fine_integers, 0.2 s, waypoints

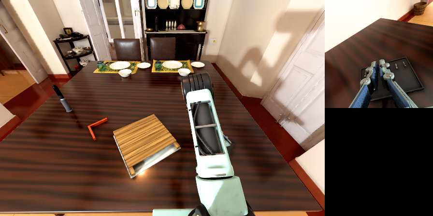R 431 -246 50, -51 -69 -52, -80 59 1, 6. Base. Camera 4 134 689, 75 -1 -66, -1 -100 0
43065,-24613,5031,9782,-19280,5452,587,0,0,0

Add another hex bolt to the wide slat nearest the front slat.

44083,-22121,7029,10612,-19744,4634,0,11,-30,0
